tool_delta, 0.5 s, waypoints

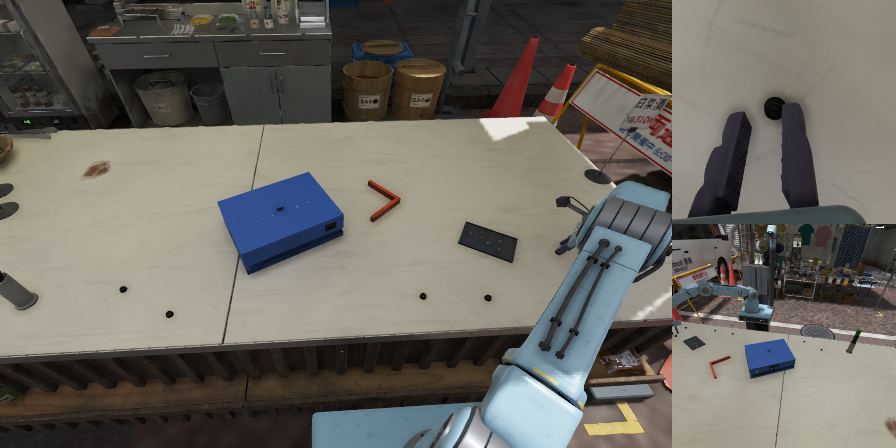R 629 674 576, -22 96 19, 66 0 75, 24. Base. Camera 705, 0 72 70, 100 0 0

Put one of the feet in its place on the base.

R501502510500515500500 B500500500
